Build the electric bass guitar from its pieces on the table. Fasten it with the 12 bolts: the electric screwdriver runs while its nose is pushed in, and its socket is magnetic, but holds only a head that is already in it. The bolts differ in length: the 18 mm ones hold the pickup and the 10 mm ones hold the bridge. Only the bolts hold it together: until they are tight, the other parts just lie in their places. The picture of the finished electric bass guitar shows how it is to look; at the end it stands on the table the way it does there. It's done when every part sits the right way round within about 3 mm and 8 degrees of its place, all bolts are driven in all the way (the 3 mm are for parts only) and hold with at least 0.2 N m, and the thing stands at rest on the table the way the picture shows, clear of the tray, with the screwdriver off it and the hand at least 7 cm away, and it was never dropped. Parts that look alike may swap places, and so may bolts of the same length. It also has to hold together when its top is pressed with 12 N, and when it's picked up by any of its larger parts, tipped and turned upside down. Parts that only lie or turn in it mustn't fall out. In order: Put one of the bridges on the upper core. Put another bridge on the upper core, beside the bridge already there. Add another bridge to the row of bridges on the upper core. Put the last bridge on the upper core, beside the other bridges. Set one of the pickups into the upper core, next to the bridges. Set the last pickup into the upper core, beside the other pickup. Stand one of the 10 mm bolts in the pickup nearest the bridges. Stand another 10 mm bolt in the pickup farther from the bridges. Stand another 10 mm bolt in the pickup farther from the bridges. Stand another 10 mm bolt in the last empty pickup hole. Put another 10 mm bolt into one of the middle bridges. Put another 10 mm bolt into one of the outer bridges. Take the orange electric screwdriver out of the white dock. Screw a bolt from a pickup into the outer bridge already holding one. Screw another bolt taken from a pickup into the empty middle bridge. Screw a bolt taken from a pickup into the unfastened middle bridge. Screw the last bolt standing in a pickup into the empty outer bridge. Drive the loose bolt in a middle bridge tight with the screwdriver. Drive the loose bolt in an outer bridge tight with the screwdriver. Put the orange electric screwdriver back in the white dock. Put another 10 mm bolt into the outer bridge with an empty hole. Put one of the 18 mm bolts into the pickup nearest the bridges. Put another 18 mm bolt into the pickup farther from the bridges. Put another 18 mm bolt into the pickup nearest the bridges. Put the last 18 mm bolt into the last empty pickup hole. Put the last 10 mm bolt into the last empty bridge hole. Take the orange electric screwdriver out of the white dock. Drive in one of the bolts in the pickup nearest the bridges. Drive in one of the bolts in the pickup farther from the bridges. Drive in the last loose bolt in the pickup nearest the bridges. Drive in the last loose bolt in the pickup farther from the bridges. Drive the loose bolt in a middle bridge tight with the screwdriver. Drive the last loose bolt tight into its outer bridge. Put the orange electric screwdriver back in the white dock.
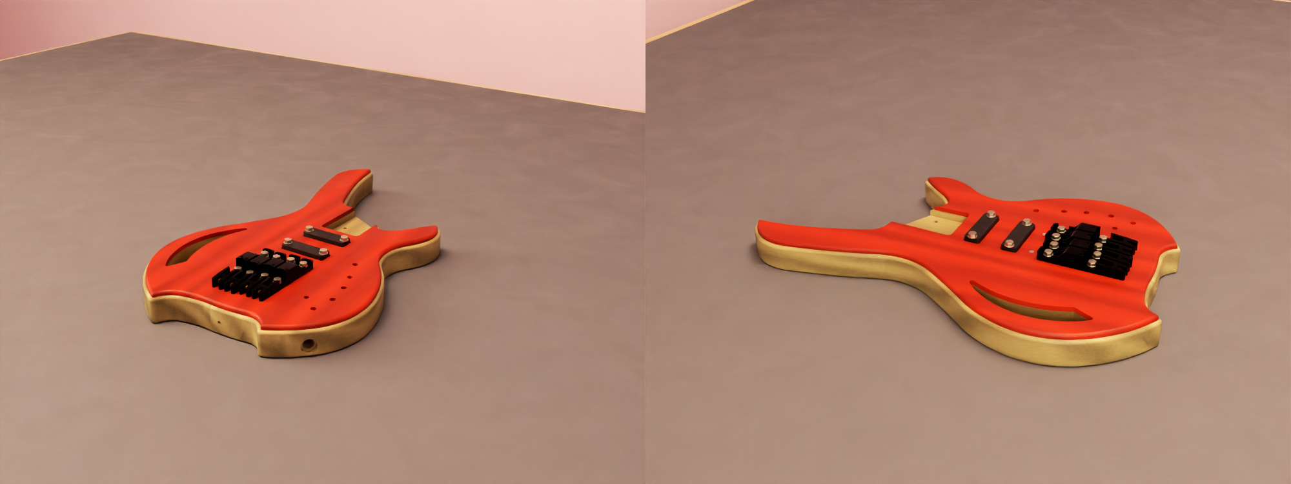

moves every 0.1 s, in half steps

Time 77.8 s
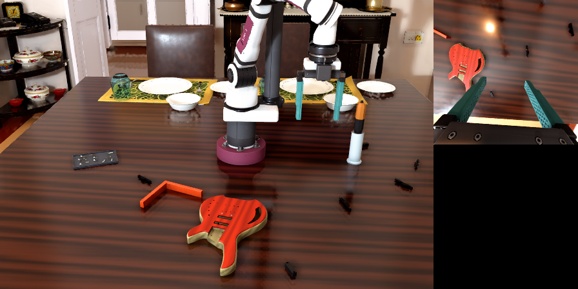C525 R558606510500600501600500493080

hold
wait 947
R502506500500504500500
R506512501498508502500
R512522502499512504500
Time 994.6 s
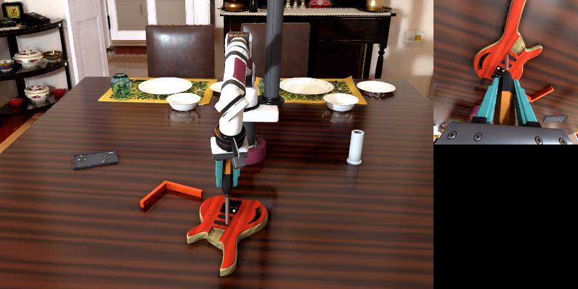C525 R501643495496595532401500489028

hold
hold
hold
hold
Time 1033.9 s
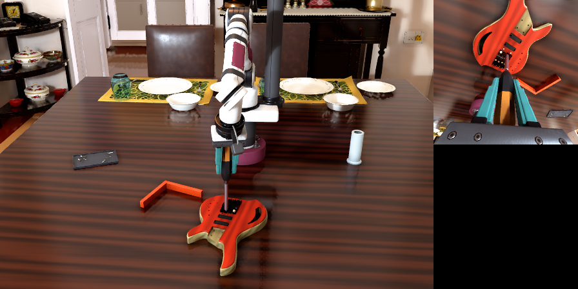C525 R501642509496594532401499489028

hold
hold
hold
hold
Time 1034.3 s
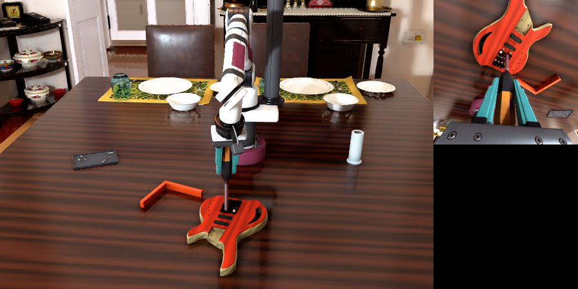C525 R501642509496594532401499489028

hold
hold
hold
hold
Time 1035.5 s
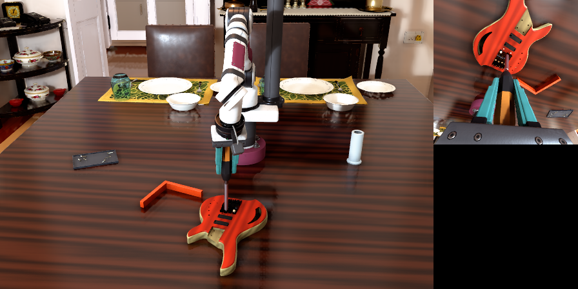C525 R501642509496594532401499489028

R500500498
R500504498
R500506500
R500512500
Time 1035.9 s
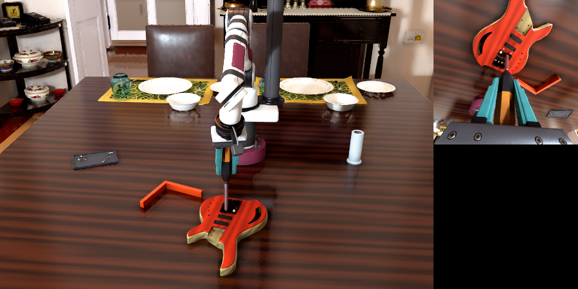C525 R501642509496594533401499489028

R500512500
hold
hold
hold
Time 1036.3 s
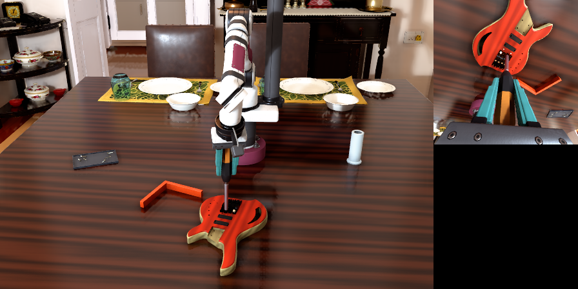C525 R501642509496594533401499489028

hold
R500508500
hold
hold
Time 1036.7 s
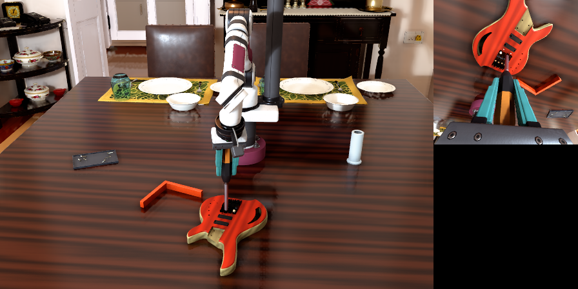C525 R501643509496594533401499489028

hold
hold
R500508500
hold
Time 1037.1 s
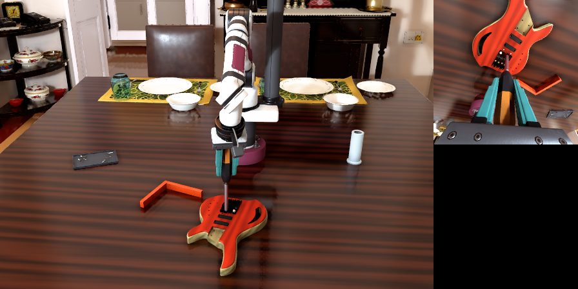C525 R501643509496594533401499489028

R500508500
hold
hold
hold
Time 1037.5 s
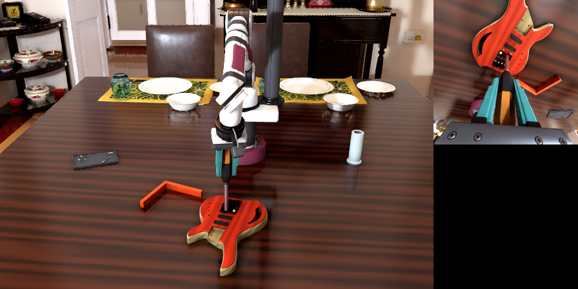C525 R501643509496594533401499489028

hold
hold
R500508500
hold
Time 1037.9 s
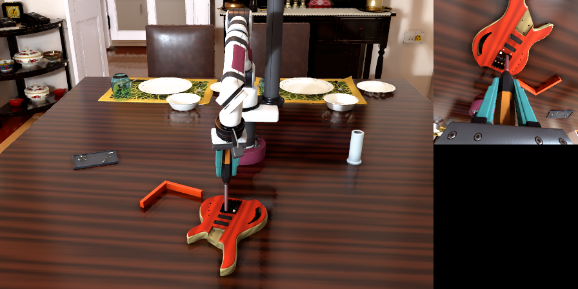C525 R501643509496594533401499489028

R500508500
hold
hold
hold
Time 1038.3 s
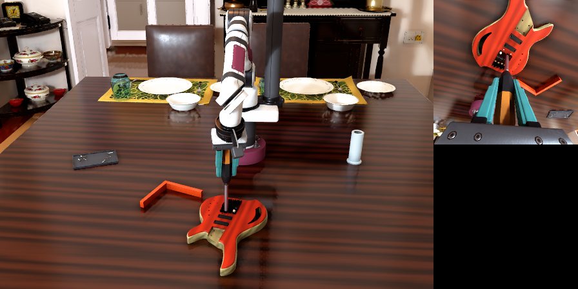C525 R501643509496594533401499489028

hold
R500508500
hold
hold
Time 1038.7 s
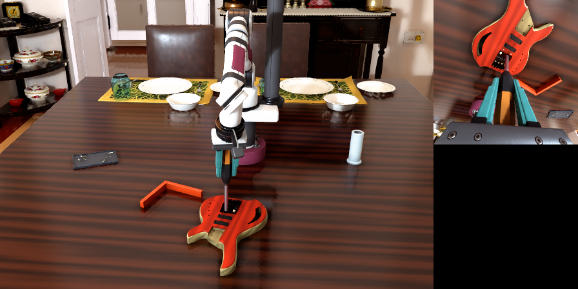C525 R501643509496594533401499489028

hold
hold
R500508500
hold
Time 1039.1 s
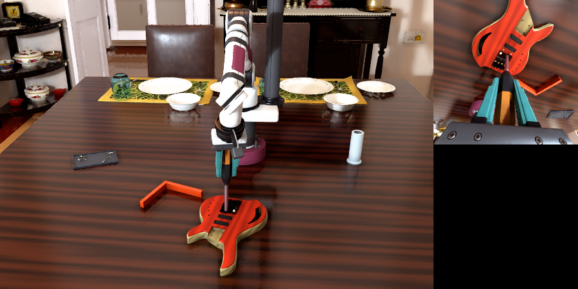C525 R501644509496594533401499489028

R500508500
R500508500
hold
hold
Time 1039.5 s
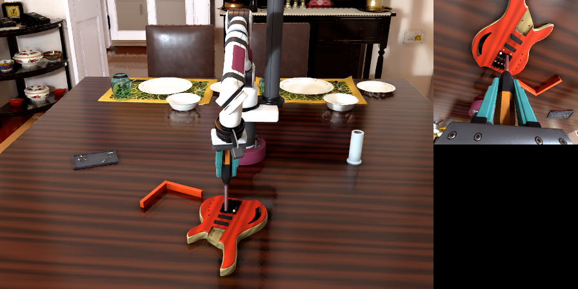C525 R501644509496594533401499489028

hold
R500510500
hold
hold
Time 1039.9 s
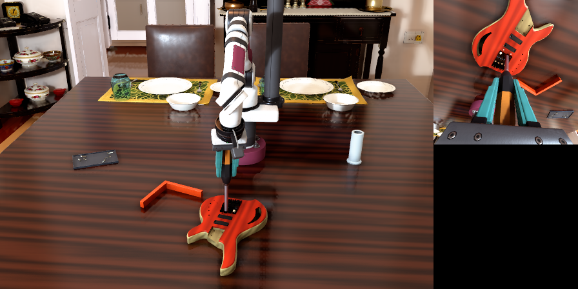C525 R501644509496594533401499489028

hold
hold
hold
hold
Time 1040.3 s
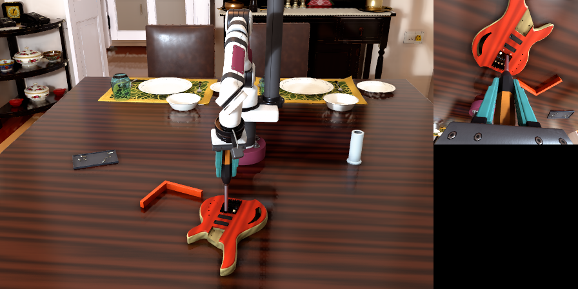C525 R501644509496594533401499489028

hold
hold
hold
hold
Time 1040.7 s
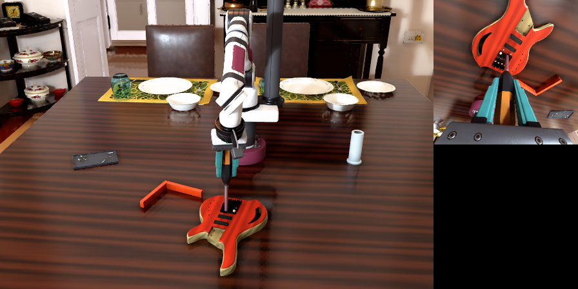C525 R501644509496594533401499489028

hold
hold
hold
hold
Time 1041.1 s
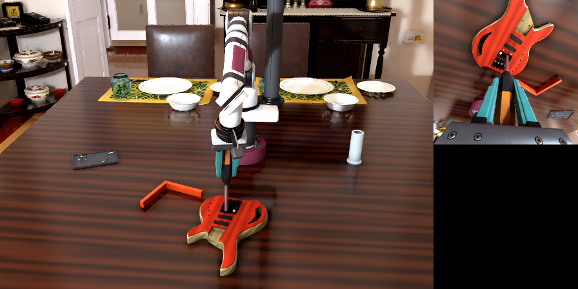C525 R501644509496594533401499489028

hold
hold
hold
hold
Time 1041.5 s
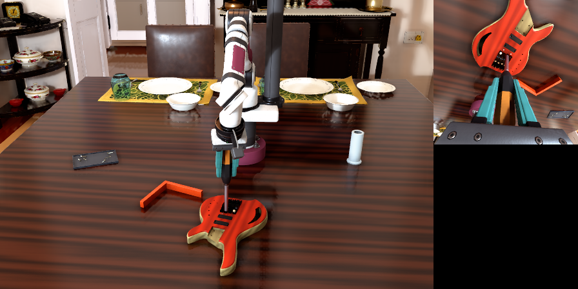C525 R501644509496594533401499489028

hold
hold
hold
hold
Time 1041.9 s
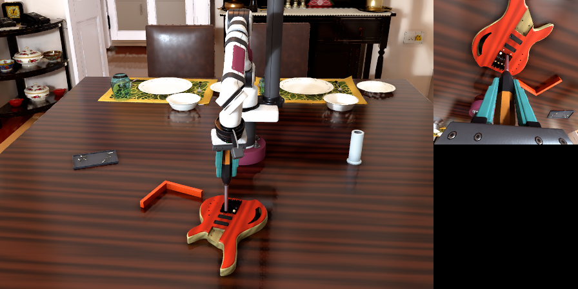C525 R501644509496594533401499489028

hold
hold
hold
hold
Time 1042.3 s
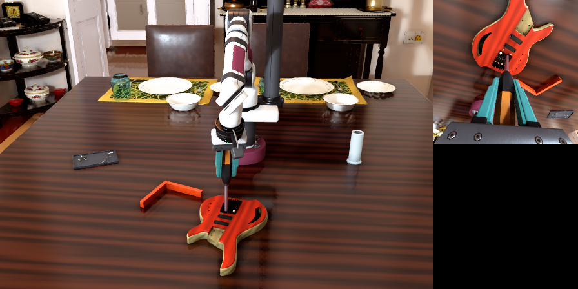C525 R501644509496594533401499489028

hold
hold
hold
hold
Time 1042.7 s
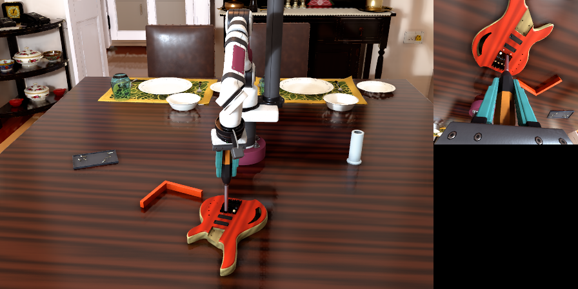C525 R501644509496594533401499489028

hold
hold
hold
hold
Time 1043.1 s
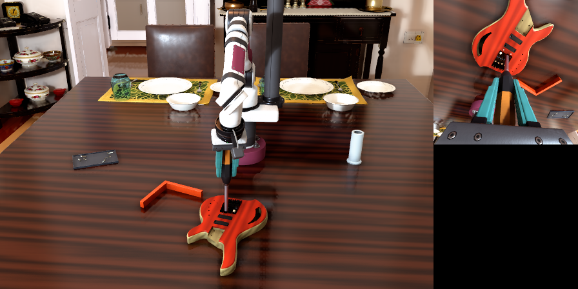C525 R501644509496594533401499489028

hold
hold
hold
hold
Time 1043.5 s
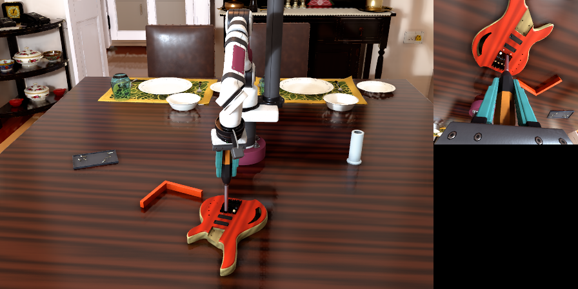C525 R501644509496594533401499489028

hold
hold
hold
hold
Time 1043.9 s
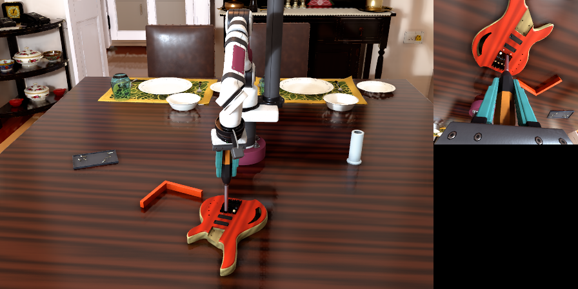C525 R501644509496594533401499489028

R500508500
R500504500
R500500500
R500498500498496500500
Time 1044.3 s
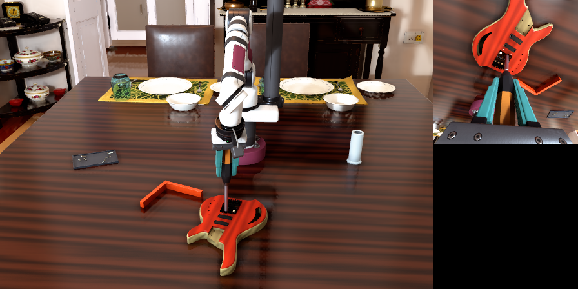C525 R501643509496594533401499489028

R500498500498492500500
R500496500
R500494500
R500490498
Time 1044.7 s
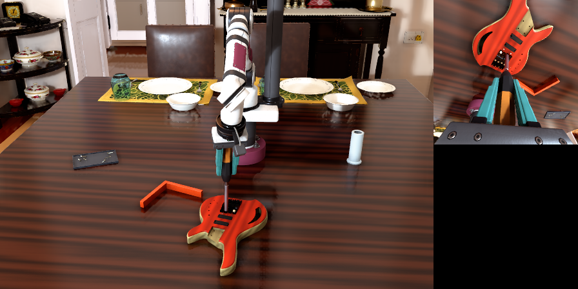C525 R501642509494595532401499486028

R500484498
R500484500500502500500
R500484500500504500500
R500488500500506500500
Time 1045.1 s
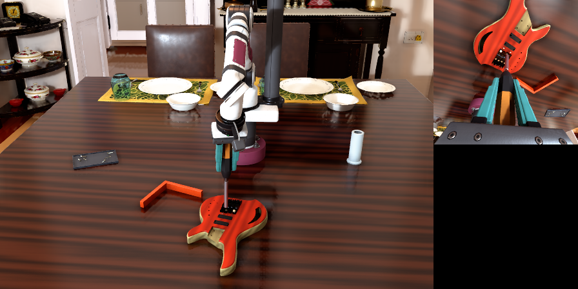C525 R501639509495595532401499487028

R500492500
hold
hold
hold
hold
hold
R500498500
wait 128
R504498499
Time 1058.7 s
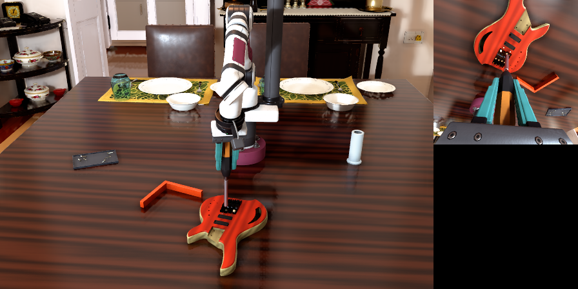C525 R501639509495595532401499489028

R508498497
R515500494
R519502493
R519502493
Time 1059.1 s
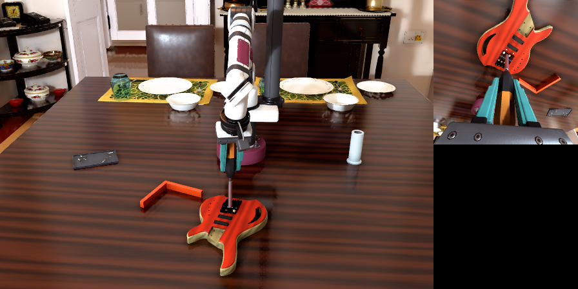C525 R504639508495595532401499489028

R517502494500502500500
R511504494
R506506497
R502506500
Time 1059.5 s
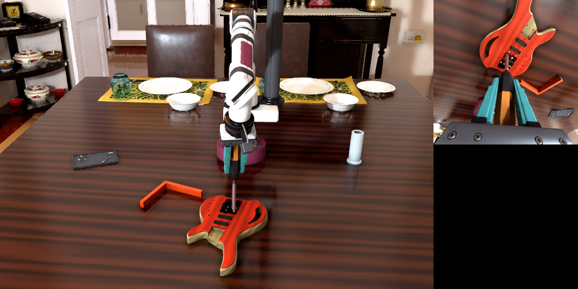C525 R506640507495595532401499489028

R500506500
R500506500
R500508502
R500508502
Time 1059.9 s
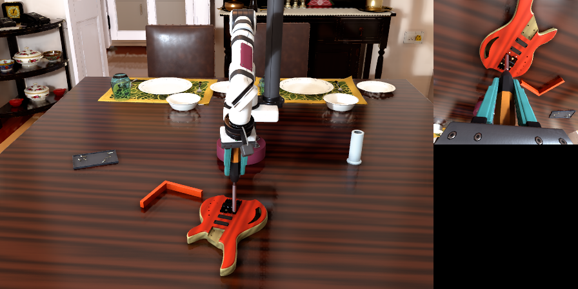C525 R506641507496595532401499490028

R500508500
R498510500
hold
R498506502
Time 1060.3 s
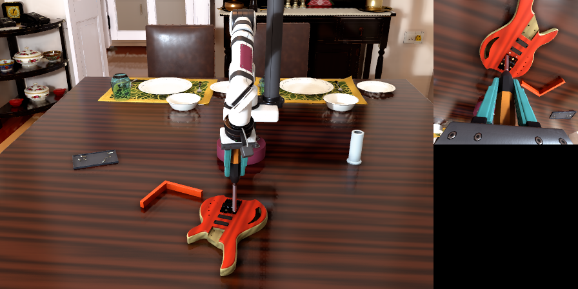C525 R506642508496595532401499490028

R500506502
R501506504
hold
R501504504
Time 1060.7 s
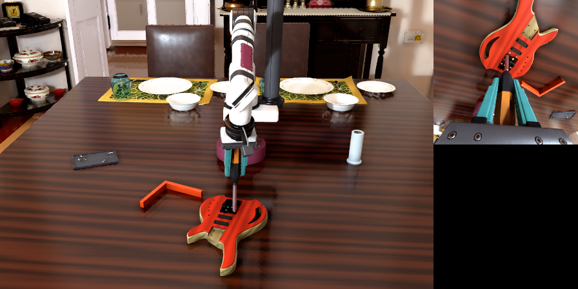C525 R507642508496595532401499489028

hold
R501506504
hold
R501504504
R501498504
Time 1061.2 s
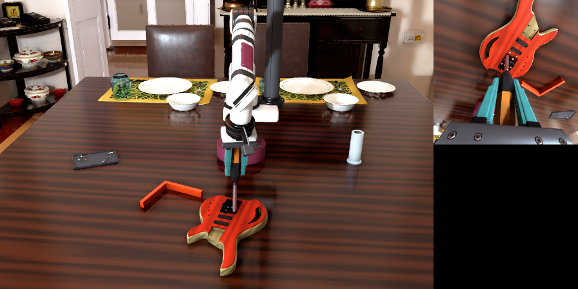C525 R507642508495595531401499489028

R502496502
hold
R500500500
hold
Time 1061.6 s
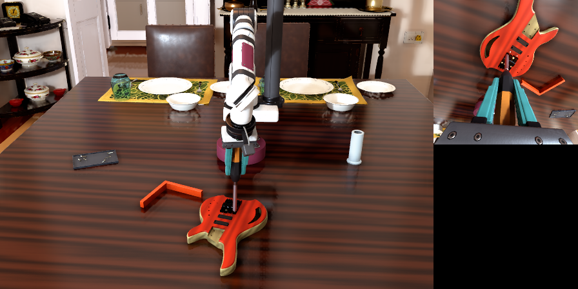C525 R507642508495595532401499489028

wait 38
R500502500
R500506500
R500510500
R500512500
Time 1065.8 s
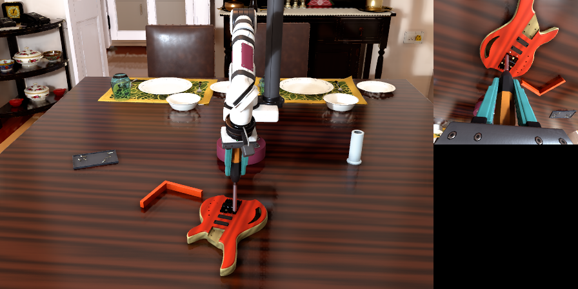C525 R507642508495595532401499489028

hold
hold
R500508500
hold
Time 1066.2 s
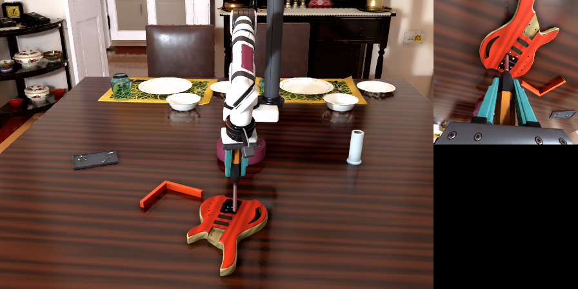C525 R507643508495594532401499489028

hold
hold
hold
hold
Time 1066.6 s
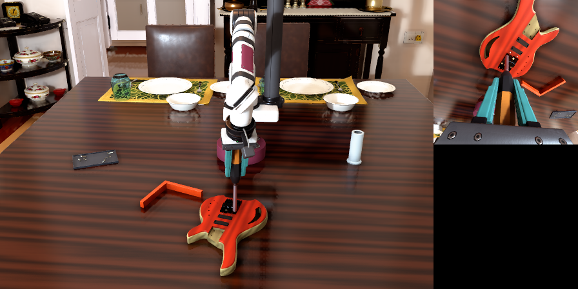C525 R507643508495594533401499489028

R500508500
hold
hold
hold
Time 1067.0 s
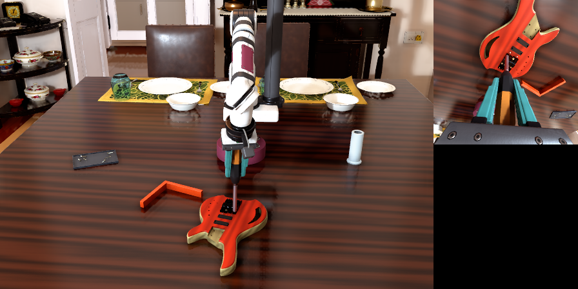C525 R507643508495594533401499489028

hold
hold
hold
hold
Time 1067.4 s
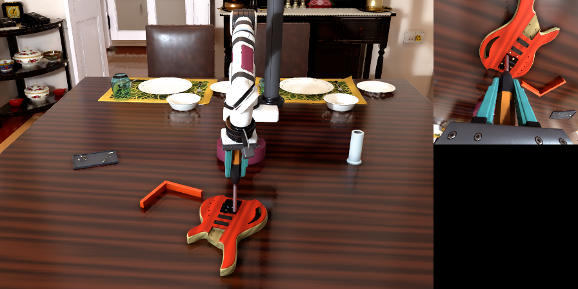C525 R507643508495594533401499489028

R500508500
hold
hold
hold
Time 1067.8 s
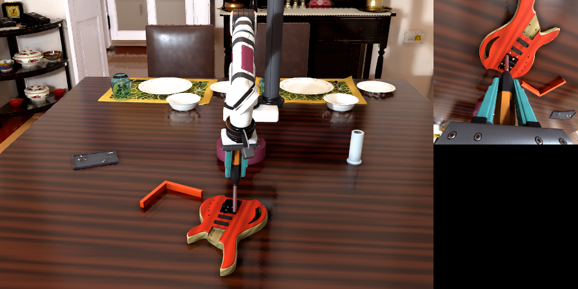C525 R507643508495594533401499489028

hold
hold
R500508500
hold
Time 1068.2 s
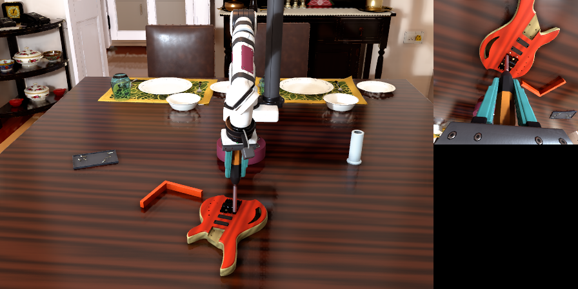C525 R507643508495594533401499489028

hold
hold
hold
hold
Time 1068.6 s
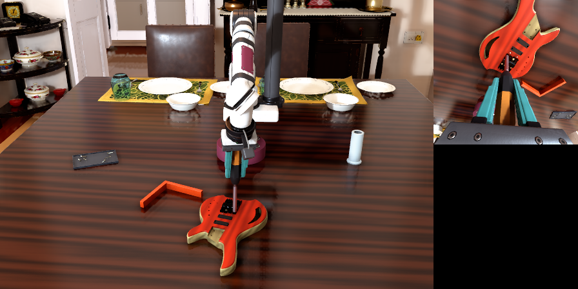C525 R507644508495594533401499489028

R500508500
hold
hold
hold
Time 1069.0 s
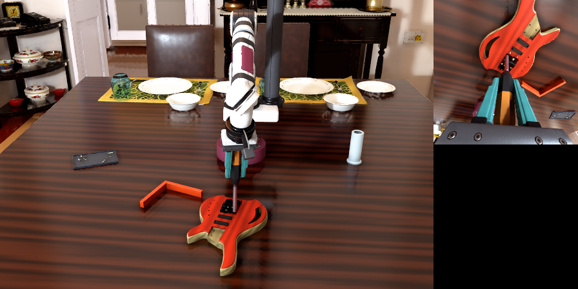C525 R507644508495594533401499489028

hold
hold
R500510500
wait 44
R500508500
R500502500
R500498500500498500500
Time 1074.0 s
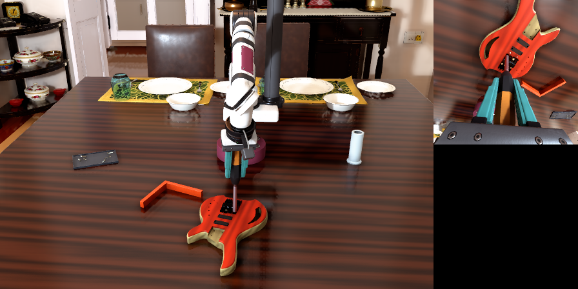C525 R507643508495594533401499489028

R500498500500494500500
R500498502500494500500
R500496502500496498500
R500494500
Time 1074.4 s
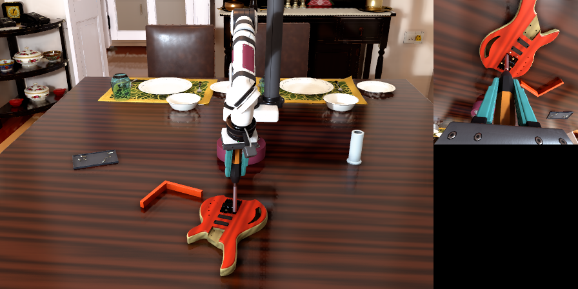C525 R507643508494595532401499486028

R500488500500500500500
R500484500
R500484500500502500500
R500484500500504500500
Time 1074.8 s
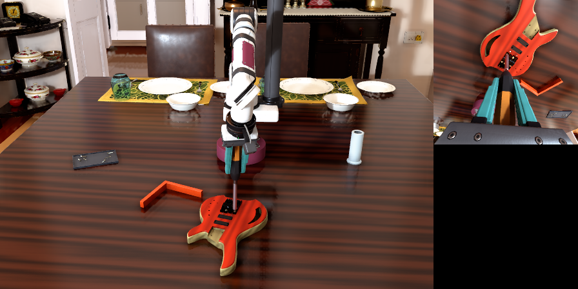C525 R507640508495595532401499486028

R500488500500506500500
R500492500
hold
hold
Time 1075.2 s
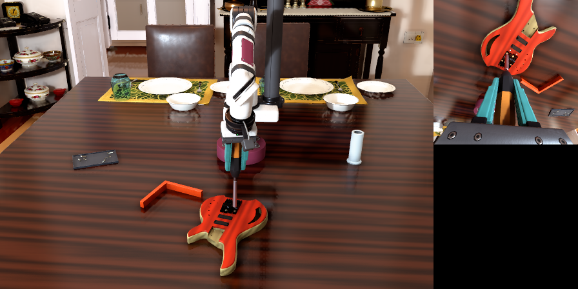C525 R507639508495595532401499489028

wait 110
R500488500
R502476500
R508460503500498500500
R516446510500494500500
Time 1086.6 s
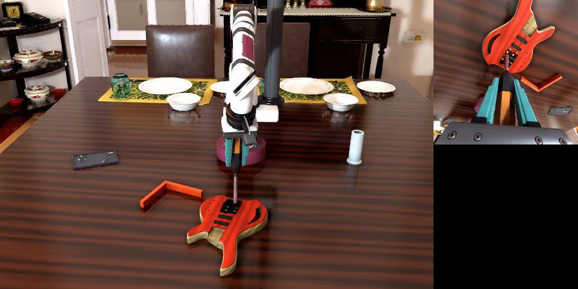C525 R508634509495595532401499488027

R529436520500488500500
R547434532502484500500
R561442548502478502500
R571454559502474500500
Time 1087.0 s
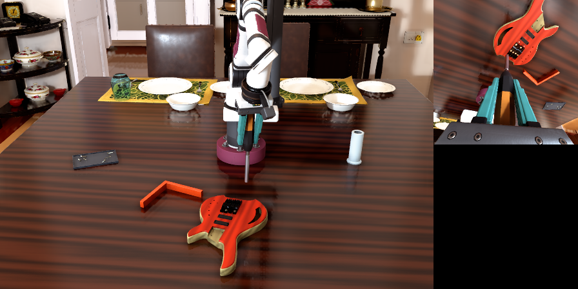C525 R516621515491595531403498477028

R576468564502470500500
R580480567504470499500
R582488567506470501500
R584494563506468499500
